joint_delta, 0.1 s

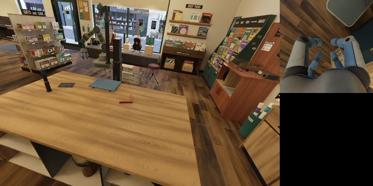R joints 83 -96 16 119 0 44 -65, 406 -89 109, 0 -1 -100, 20 98 0, 46, tips 0 -32 157, 32 0 157, 0 32 157, -32 0 158. Torso joints 556. Base. Camera -563 1839 695, -1 -86 -51, -99 -5 10

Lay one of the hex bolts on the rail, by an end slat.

R535454528466500506502499t500500500i500500500m500500500r500500500 T503 B505500551
